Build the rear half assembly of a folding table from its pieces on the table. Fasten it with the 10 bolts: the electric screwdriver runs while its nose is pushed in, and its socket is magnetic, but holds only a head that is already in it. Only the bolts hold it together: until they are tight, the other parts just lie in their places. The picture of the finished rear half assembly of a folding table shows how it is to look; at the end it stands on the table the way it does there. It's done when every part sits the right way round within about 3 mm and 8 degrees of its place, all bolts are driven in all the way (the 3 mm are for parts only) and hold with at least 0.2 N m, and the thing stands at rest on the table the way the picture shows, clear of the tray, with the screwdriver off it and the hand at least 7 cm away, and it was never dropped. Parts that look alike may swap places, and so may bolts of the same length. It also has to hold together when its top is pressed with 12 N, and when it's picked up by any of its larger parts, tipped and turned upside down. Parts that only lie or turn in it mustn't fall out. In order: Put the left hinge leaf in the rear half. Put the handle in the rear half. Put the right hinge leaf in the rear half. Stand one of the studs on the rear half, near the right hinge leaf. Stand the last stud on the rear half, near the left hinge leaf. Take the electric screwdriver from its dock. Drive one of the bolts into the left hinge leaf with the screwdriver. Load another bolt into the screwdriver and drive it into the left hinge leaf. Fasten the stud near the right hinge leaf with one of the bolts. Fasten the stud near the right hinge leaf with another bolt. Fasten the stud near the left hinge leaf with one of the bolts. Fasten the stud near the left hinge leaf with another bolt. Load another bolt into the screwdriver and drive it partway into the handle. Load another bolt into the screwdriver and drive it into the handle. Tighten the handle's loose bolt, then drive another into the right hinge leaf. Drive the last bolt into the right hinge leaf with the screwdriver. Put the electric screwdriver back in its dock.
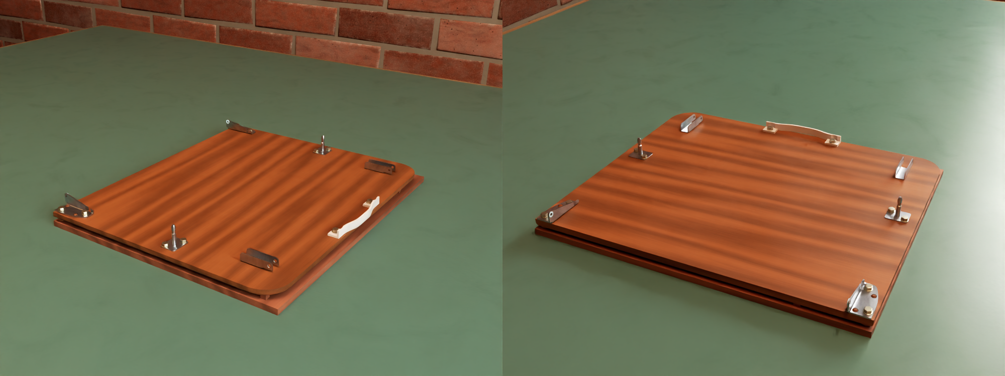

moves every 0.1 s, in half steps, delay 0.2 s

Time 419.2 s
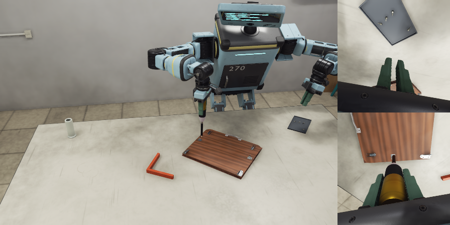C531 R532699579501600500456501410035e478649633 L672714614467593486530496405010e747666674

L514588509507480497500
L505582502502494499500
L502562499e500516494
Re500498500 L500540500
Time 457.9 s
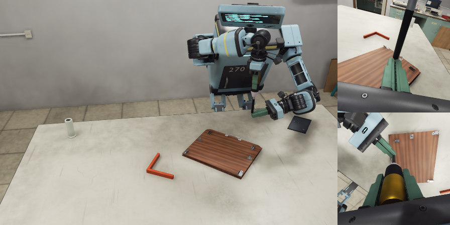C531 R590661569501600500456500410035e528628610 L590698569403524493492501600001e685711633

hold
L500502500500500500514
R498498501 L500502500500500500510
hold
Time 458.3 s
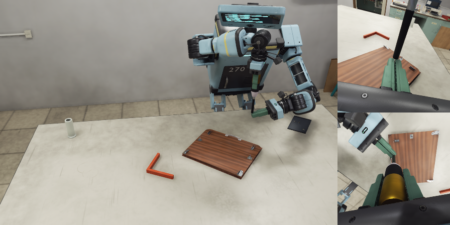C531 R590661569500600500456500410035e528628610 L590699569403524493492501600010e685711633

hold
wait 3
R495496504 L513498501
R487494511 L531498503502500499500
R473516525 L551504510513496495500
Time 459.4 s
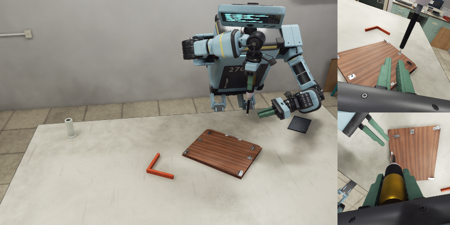C531 R582670577500600499456499410035e515632611 L604700573406532492485481597011e696709638

R450580547 L544518532554478479500
R454580543 L544518532552474480500
R463574533 L541516529550472481500
R475564518e470528511 L542524531550470481500
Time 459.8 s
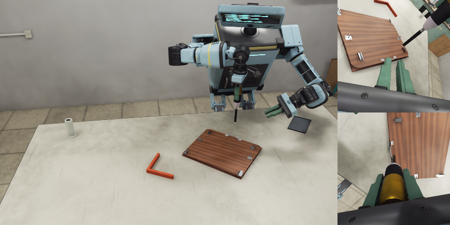C531 R571688587500600499456499410035e500641616 L614705580413549492464449578011e707706640

R487546505 L544524530548468480500e534480515
R496526500500498500500 L544524532548466480500
L544524532546464480500
R500494500 L544516530543462479500
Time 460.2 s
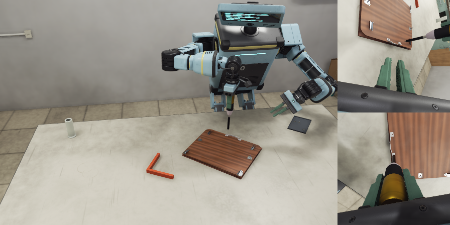C531 R567699589500600500456500410035e496647617 L622710586422562493443434549011e715702643

L543522533543460479503
L543520533540458481500
L544520530537458479500
L544520530537456479496
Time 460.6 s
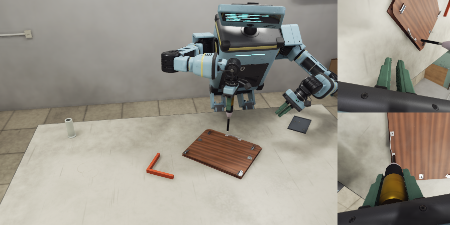C531 R567700589500600499457500410035e495647617 L631714593435576495424435507014e721698647

L544520532534454478500
L544520532532452477500
L544520532530450478500
L543518533528448478500
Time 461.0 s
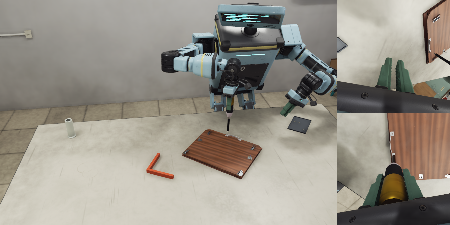C531 R567700589500600499457500410035e495647617 L641718600449586496420451464010e726694650

L543518533526448479500
L543518533522448479500
L544516532519448478500
L546516530519446476500
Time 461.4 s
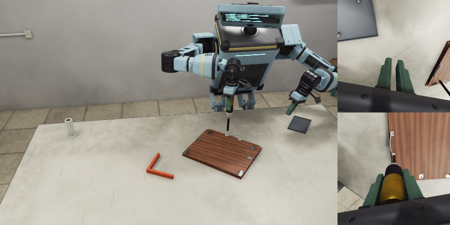C531 R567700589500600499457500410035e495647617 L651723607465594497436474428010e730693653

L545518528517444476500
L543520528513444478500
L543520528510444477500
L541528529507448478500
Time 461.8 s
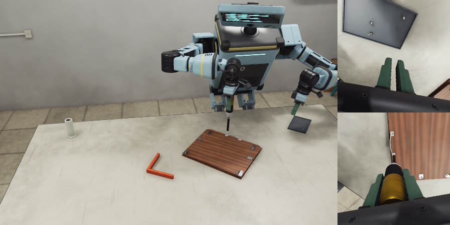C531 R567700589500600499457500410035e495647617 L662727614485599499473495404010e732691656

L539540528505452481500
L527544520503466486500
L512540508502486493500
L503526501
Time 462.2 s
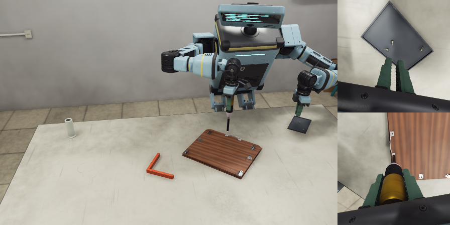C531 R567700589500600499457500410035e495647617 L669734619498600500505501400010e734693661

L500508500500500500500
L498500501
hold
hold
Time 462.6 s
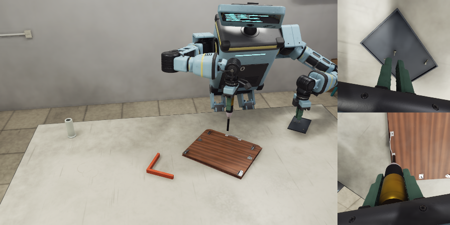C531 R567700589500600499457500410035e495647617 L670738620500600501508501400010e734694662

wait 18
R498504501 L509506501500498500500
R495514504e495500504 L520512503500498500504
R497520503 L527514503498498501500
R501518502 L525516503498498501497
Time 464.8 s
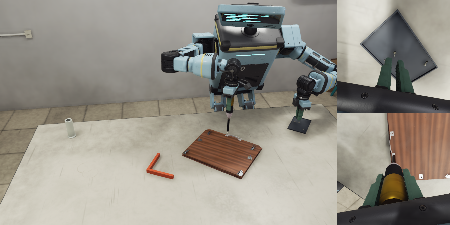C531 R567701589500600499457499410035e495647617 L672739620500600501509501400014e735693664

R501514502 L516520502500498500500
L508516499
L502514499
L500512500
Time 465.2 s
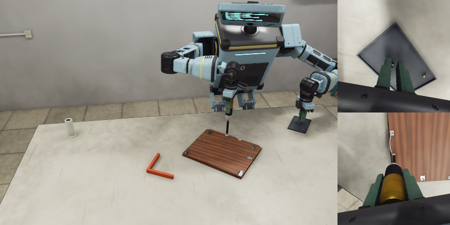C531 R567704589500600499457499410035e495649617 L676743620500600500510500401011e737692667

L498510501
L498508501
hold
hold
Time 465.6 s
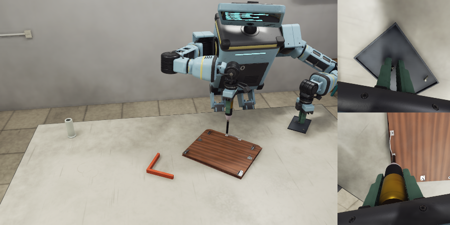C531 R567704590500600499457500410035e495649617 L676745620500600500510500401011e736693668

L500500500500500500489
hold
hold
hold
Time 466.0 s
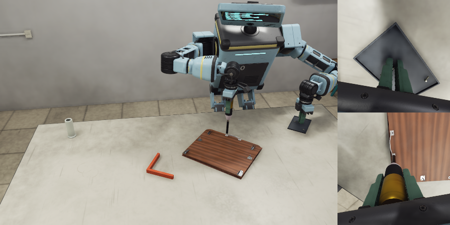C531 R567704590500600499457500410035e495649617 L676745620500600500510500401006e736693668

hold
L507498502
L511496502
L514498503
L512502504500500500514
L507504502500500500505
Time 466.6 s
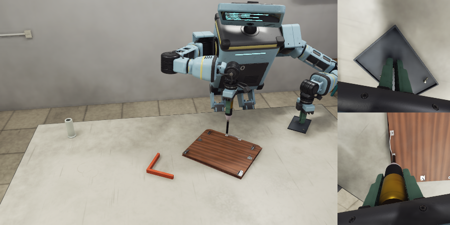C531 R567704590500600499457500410035e495649617 L678745621500600500510500401006e738692669

hold
L502492499
L500480500
L491472499
